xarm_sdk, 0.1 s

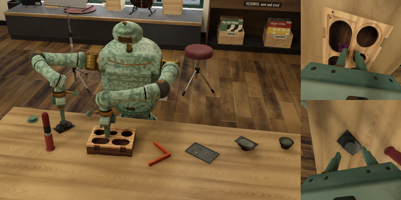R 468 -315 92, 0 0 -100, 91 42 0, 64. L 575 -28 74, 0 0 -100, -100 -8 0, 26. Base. Camera 1924 413 1089, -85 -14 -50, -17 99 1
right.set_servo_cartesian([467.9, -314.9, 92.2, -179.9, 0.2, 114.7])
right.set_gripper_position(498)
left.set_servo_cartesian([575.1, -27.8, 73.7, 179.8, 0.3, -85.2])
left.set_gripper_position(202)
base.move(0.0, 0.0, 0.0)

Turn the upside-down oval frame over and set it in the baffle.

right.set_servo_cartesian([467.9, -314.9, 92.1, -179.9, 0.1, 114.7])
left.set_servo_cartesian([575.1, -27.1, 79.5, 179.8, 0.3, -85.1])
